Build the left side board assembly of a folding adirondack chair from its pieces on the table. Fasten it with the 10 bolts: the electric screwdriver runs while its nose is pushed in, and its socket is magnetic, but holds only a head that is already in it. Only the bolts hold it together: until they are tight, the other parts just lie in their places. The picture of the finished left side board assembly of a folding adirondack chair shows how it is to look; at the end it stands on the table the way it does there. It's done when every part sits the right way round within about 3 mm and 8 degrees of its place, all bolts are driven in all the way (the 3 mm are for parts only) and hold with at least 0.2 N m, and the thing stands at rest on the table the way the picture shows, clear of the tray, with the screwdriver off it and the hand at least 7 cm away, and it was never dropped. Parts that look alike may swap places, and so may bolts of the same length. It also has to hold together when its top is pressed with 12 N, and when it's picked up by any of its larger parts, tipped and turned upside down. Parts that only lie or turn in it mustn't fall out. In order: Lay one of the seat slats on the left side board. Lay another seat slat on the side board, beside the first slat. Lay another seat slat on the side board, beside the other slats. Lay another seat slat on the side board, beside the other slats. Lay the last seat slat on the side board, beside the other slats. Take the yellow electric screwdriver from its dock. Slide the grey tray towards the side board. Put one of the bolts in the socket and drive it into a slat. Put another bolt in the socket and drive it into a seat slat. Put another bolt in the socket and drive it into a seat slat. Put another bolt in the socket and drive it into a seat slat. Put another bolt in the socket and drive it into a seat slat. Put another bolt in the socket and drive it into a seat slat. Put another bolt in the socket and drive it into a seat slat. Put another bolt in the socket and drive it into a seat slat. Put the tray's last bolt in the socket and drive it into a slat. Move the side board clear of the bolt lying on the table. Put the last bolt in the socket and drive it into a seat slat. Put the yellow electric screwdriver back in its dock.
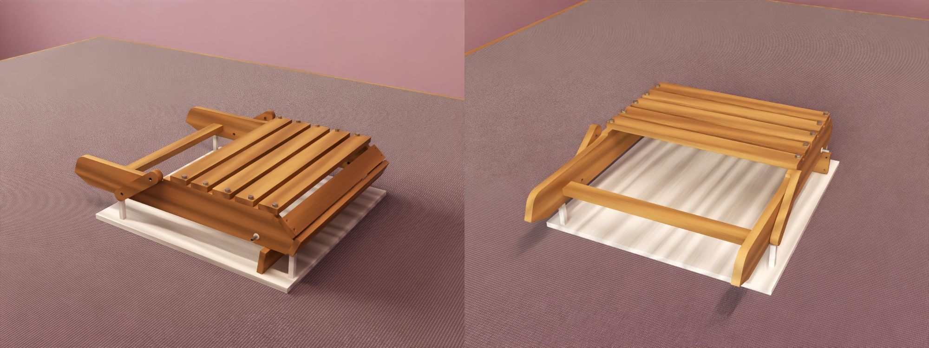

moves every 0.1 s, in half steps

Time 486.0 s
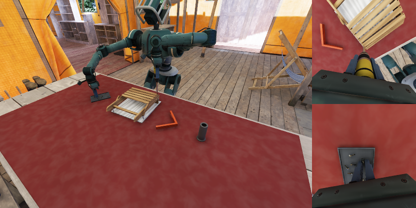C534 R380651493500600500437500578009e386580566 L504597467499600500481500598034e579541469

L498504499
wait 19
L500502500
L500498500
L498496499
Le499492502
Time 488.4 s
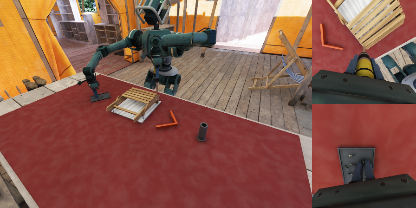C534 R380651493500600500437500578009e386580566 L504597467499600500481500598034e579541469

L497498500
L499500502
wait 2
L498500499
hold
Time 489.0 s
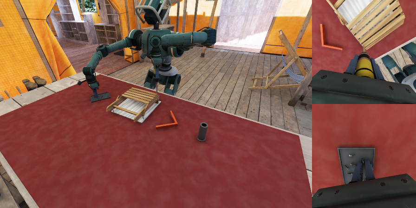C534 R380651493500600500437500578009e386580566 L504597467499600500481500598034e579540469

hold
L500500497
L503500497
L506502500
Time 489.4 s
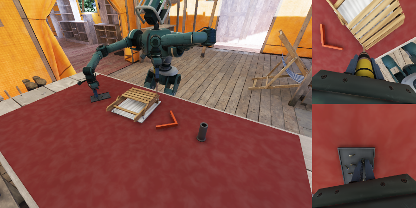C534 R380651493500600500437500578009e386580566 L504597467499600501481499598034e579541469

L503502503
L499500504
L497498503
L497498500
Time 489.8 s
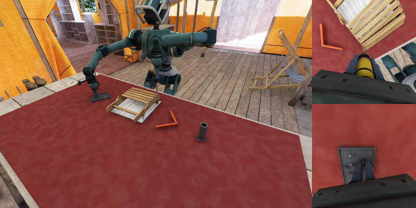C534 R380651493500600500437500578009e386580566 L504597467499600500481500598034e579541469

hold
L498500499
hold
hold
